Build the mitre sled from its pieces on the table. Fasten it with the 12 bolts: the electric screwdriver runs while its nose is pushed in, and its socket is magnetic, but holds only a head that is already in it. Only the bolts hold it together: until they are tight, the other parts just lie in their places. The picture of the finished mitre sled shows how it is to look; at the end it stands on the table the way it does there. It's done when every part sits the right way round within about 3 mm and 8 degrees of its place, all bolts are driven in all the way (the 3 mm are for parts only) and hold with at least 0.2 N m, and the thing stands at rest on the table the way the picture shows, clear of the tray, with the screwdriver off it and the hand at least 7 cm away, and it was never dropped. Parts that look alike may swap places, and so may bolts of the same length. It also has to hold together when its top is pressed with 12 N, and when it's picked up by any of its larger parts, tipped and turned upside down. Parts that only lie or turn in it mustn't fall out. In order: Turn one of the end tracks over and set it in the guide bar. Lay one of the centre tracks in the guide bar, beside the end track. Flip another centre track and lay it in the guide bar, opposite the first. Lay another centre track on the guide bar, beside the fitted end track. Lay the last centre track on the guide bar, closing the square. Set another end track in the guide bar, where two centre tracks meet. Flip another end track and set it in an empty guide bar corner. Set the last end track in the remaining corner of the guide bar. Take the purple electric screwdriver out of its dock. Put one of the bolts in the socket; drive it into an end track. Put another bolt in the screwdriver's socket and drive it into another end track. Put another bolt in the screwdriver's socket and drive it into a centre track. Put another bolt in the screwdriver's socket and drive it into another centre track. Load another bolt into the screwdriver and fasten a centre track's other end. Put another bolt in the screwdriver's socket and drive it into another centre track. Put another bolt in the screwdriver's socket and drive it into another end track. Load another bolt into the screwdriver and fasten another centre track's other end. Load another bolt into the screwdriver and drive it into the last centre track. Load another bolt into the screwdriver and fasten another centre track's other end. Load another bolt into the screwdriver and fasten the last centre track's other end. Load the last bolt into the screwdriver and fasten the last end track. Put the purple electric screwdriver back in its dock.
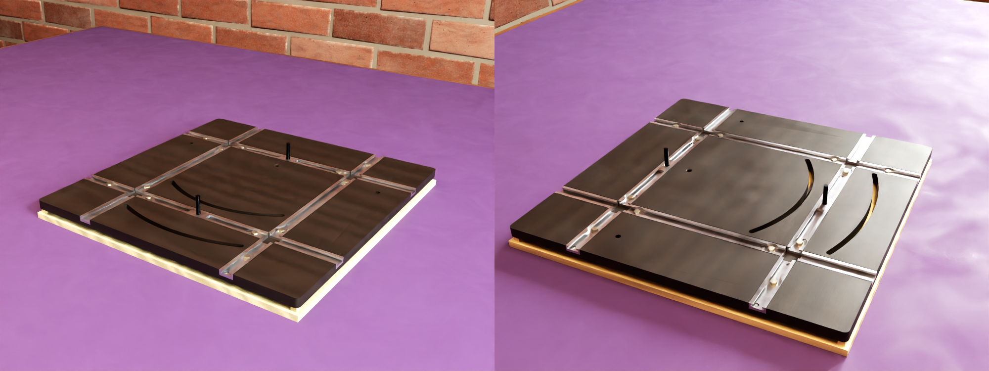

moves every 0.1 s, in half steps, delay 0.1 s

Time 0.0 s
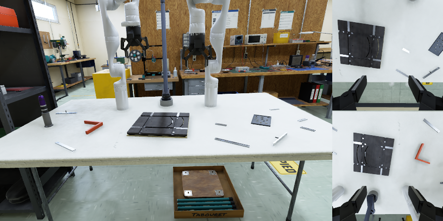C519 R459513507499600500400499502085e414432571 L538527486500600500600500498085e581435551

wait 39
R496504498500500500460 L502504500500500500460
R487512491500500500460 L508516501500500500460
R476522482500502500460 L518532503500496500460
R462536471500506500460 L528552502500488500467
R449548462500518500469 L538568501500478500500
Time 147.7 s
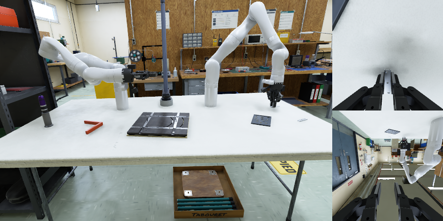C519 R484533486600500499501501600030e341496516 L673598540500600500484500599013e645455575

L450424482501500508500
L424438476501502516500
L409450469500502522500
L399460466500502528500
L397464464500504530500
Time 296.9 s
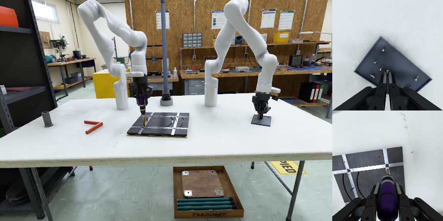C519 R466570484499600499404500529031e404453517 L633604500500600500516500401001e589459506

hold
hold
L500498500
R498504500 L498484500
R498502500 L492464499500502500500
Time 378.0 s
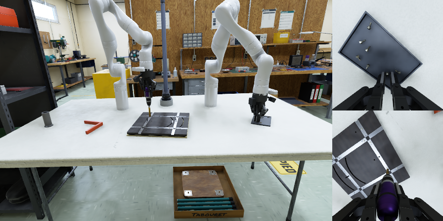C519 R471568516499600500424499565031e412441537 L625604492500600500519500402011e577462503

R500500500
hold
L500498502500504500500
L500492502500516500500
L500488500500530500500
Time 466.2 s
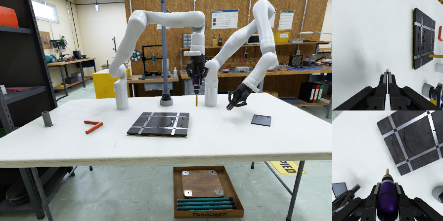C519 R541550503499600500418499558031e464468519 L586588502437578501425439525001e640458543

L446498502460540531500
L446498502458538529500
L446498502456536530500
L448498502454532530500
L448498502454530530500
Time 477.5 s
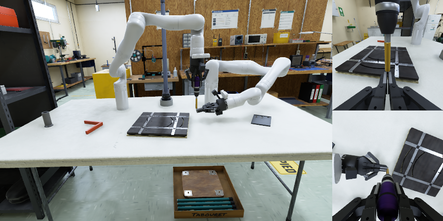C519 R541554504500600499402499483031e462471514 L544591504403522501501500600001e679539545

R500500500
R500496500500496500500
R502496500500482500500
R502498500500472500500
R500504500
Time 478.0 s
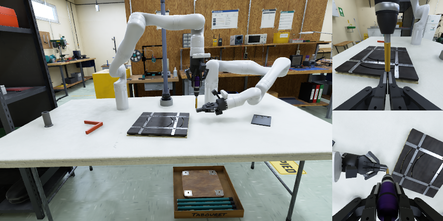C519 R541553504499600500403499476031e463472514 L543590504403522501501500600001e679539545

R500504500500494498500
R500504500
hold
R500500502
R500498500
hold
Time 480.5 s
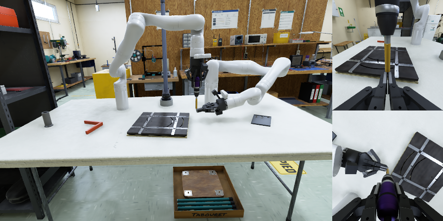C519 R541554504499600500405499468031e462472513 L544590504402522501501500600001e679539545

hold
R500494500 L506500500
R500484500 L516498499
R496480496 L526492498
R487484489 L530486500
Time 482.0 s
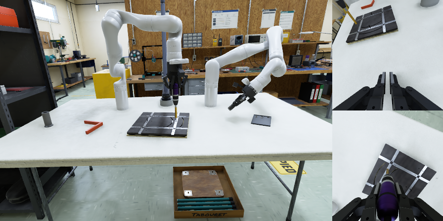C519 R508558477500600500405500468031e435469503 L593589504432573501528525593008e674493565

R474540480 L616502501482528445500
R487530489 L616502501484530445500
R496520496 L618506500487532443500
R500510500 L616510501491534443500
R500506500 L606518499494530450500
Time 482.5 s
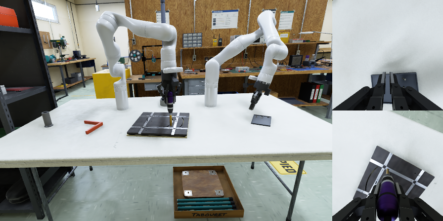C519 R503566473500600500405499468031e429471499 L625590505475597500562516577008e659470568

R502502500 L590530499495524460500
R502502500 L564536499498516472500
L536532499
L516524501
L508518501500502498500
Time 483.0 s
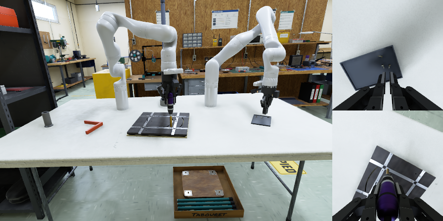C519 R503567473499600500405499468031e430472499 L642597504499600500575501566008e654465562

L502510500
L500506500
hold
hold
hold
hold
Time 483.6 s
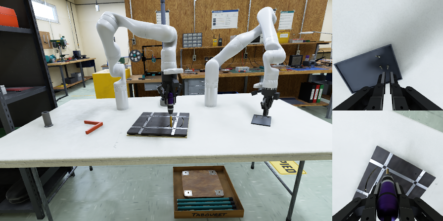C519 R503567473500600500405499468031e430472499 L643600505500600500575500566008e655466561

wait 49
L498500502500494500509
R498498500 L495500506500478500500
R496500500 L493500507500458500500e471474484
L495500506500438500500e443454463
R500500500 L498498504500426500500e424446448
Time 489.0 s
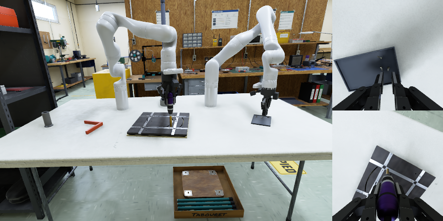C519 R502567473499600500405499468031e429472499 L642600506500600500564500577017e652463559

R502502500 L500498502500424500500e426454450
R500504500 L500496500500428500500
R500504500 L498498502500430500500
R500504500 L498498502500430498500
R500504500 L498500504500430500500
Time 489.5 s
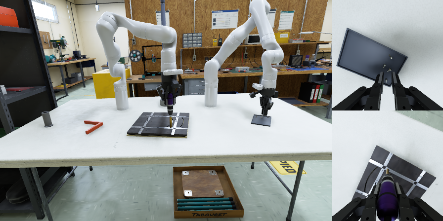C519 R503568473500600500405499468031e429472498 L642600506500600500501500600017e637454549

L500498502500428500500
L498500502500428500500
L498500500500428500500
R500498500 L498500502500426500500
L498500502500426498500
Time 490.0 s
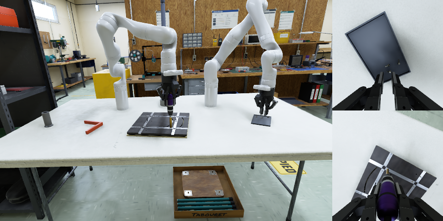C519 R503569473499600500405499468031e430472498 L641600507500600501438499579017e630451543

L494500504500438500500
L495500506500464500500
L496500504
L496500502
L498500502
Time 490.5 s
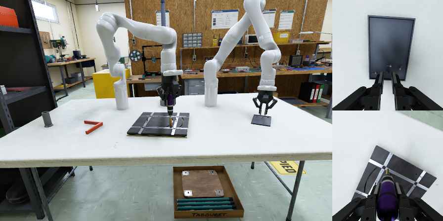C519 R502569473499600500405499468031e429472498 L640600508500600500410500544017e625450540

hold
hold
hold
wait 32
L498502494500498500500
R498498500 L491506483500496500500
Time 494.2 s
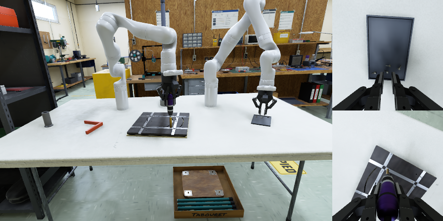C519 R502569473499600500405499468031e429472498 L640600508500600500411500545017e625450540

L486512477500496500500
L488516479500496500500
R502500500 L493516489
L495512492
R502502500 L500508498
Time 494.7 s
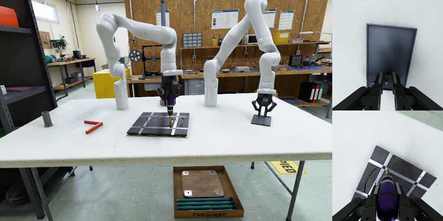C519 R502569473499600500405499468031e429472498 L638603503500600500409500542017e625452535

R500502502
R498504502 L500502502500500500492
R498506502500500500500
R496510500 L498496498
R496514502 L496486494
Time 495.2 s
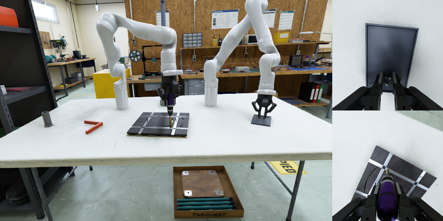C519 R502569473499600499405499468031e429472498 L638604503500600500409500542012e625453534

R496514502 L495486492
L495498490
R496512500 L495508492500500500497
L498510496
L502506500
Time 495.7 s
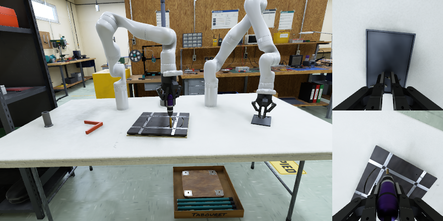C519 R502570473500600499405499468031e429472498 L636603501500600500409500542011e624452534

L500504500
L500502500500500500505
L500502502
hold
hold
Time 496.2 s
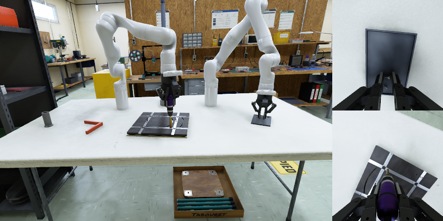C519 R502570473500600499405500468031e429472498 L636604501500600500409500542016e624453533

L500496500500506500500
R498512500 L502488500500518500500
L504482498498536500500
L504486498500556500500
R496512502 L502492500500568500492
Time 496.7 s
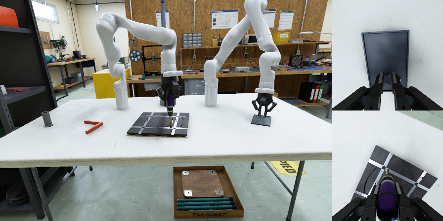C519 R502570473500600499405499468031e429472498 L637601502500600500419500559017e625452536

L504496498500572500500
L504496500500570500500
L506496500500570500500
L506498500500570500500
L506498500500568502500
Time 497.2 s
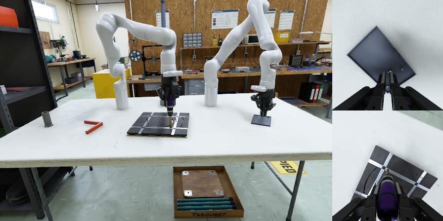C519 R502570473500600499405500468031e429472498 L638600501501600500473500596007e631452542

L506498500500566500500
L508498499500566500500
L504500498502564500500
R498512502 L506500498500554500500
L504500498500532500500
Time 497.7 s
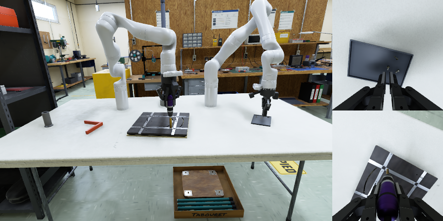C519 R502570473500600499405499468031e429472498 L639599501500600500533500594007e639455547

L504500502500512500500
hold
hold
hold
hold
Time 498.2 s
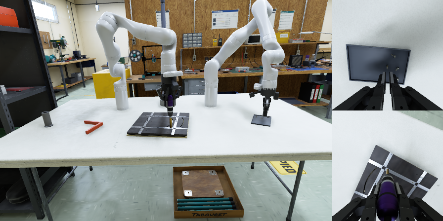C519 R502570473500600499405499468031e429472498 L640599501500600500542500591007e641456549

hold
hold
hold
hold
R496510500
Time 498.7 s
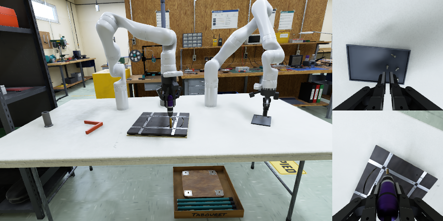C519 R502570473500600499406499467031e429472498 L640599501500600500542500591007e641456549

hold
hold
hold
hold
hold
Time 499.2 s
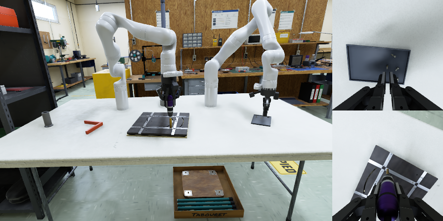C519 R502570473500600499405499468031e429472498 L640599501500600500542500591007e641456549

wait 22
R498508500 L500506500500502500500
R498502500 L498514498500508500500
R500496500 L496520498502510500500
R500492500 L498516498500508500500
R500484500 L500512500500506500500
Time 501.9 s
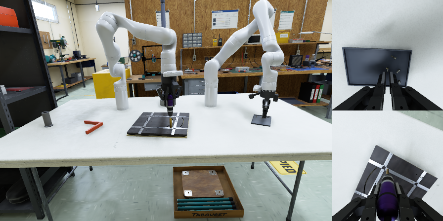C519 R502570473500600499405499468031e429472498 L640602501500600500547500589007e642458547

R500472500 L500510502
R502452502 L500506500
R509440507500502502500e505486512 L500504500
R521426516
R536424527500504500500
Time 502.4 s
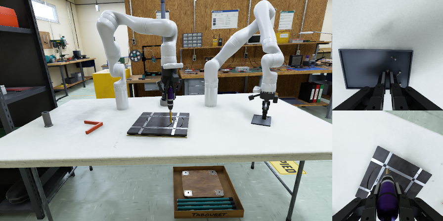C519 R503559474499600499405499469031e430470500 L640604501500600500548500588007e643459546

R551436540500506500500
R566456551500506500500
R575478560500504500500
R579492562500504500500
R579498562500506500500
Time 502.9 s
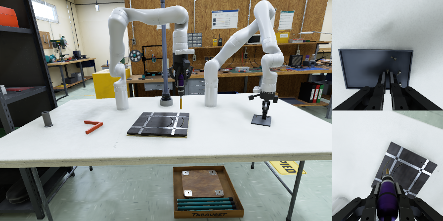C519 R519547487499600500404499473031e442466507 L640604501500600500548500588007e643459545

R579500562500506500500
R571500556
R560504547498502500500
R543508535
R528508522
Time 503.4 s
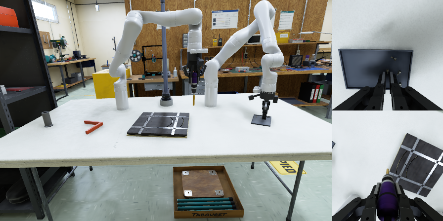C519 R538548501498600499403498477031e460469513 L640604501500600500548500588007e643459545

R515508511
R508506505502500498500
R504504504
R500502500
hold
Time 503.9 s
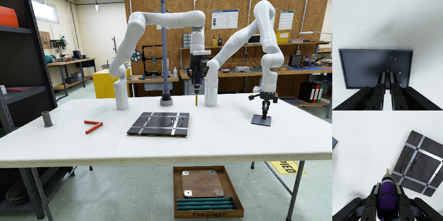C519 R541550504499600500403499477031e463471514 L640604501500600500548500588007e643459546

R500500500
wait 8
L500502500500500500495
hold
hold
hold
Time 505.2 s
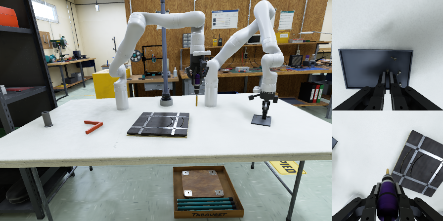C519 R541550504499600500403499477031e463471514 L640604501500600500548500588002e643459545

hold
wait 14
L500494500
L498480500
L490456499
L476438500500500502500
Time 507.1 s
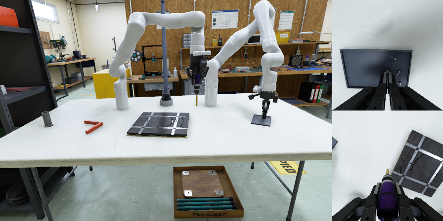C519 R541550504499600500403499477031e463471514 L640603501500600500548500588001e642458547

L450440500501496514500
L422456502502490530500
L402474504503484542500
L392488503504482550500
L388496503506482554500
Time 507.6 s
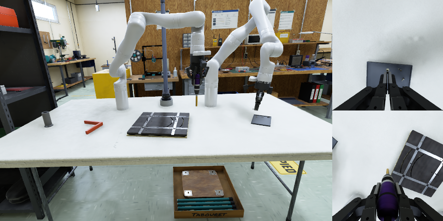C519 R541550504499600500403499477031e463471514 L627590501488599500544505590001e641454556

L390498503508482553500
L390498503508484553500
L388498503510484553500
L388498505512486553500
L388498505512486553500
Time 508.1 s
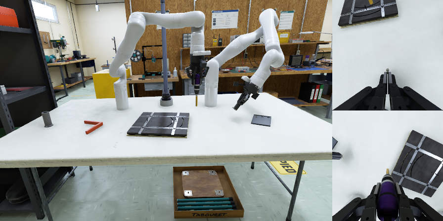C519 R541550504499600500403499477031e463471514 L595588502441581501522514597001e659471557

L390496505514486555500
L390496505516488553500
L392498503516490553500
L392500503516492553500
L402508504516494543500
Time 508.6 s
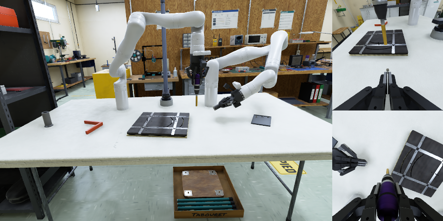C519 R541550504499600500403499477031e463471514 L566587503411545502506507600001e676505551

L414520503510496529500
L434520503505498516500
L452510502
L472502500
hold
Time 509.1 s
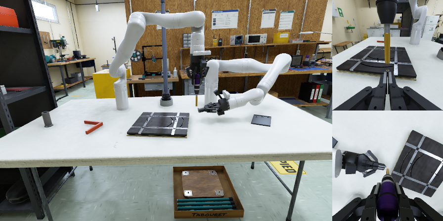C519 R541550504499600500403499477031e463471514 L545590504402522502502500600001e678534542

hold
hold
hold
hold
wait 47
R500500500500506500500
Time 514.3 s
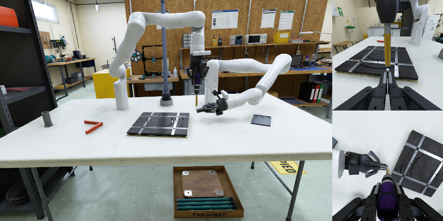C519 R541550504499600500403499477031e463471514 L544591504403522502502500600001e678534541

R500506500500520500500
R500510502500528500500
R500510502500528500500
R500506500500522500500
R500504498500514500500
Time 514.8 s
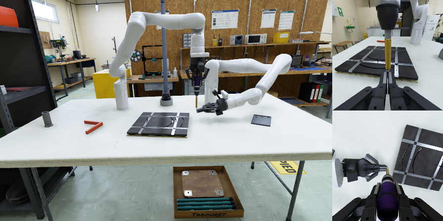C519 R541552504499600500400499497031e463471515 L544591504403522502502500600001e678534541

R500502500
R498502500500502500500
R500502500
R500502500
hold
hold
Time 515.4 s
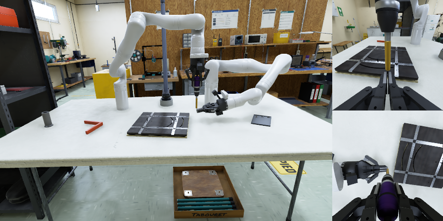C519 R541553504499600500400499501031e463471515 L544591504403522502502500600001e678534541

R500502500
R500506500
hold
R500506500
R500504500500500500500
R500500500
R500498500500506500500
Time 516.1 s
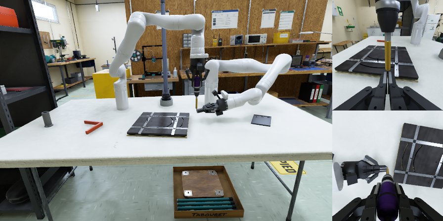C519 R541553504499600500400499501031e463470515 L544591504403523502502500600001e678534541

R500498500500522500500
R500502500500528500500e500500500
R500504500500518500500
R500506500
R500504500
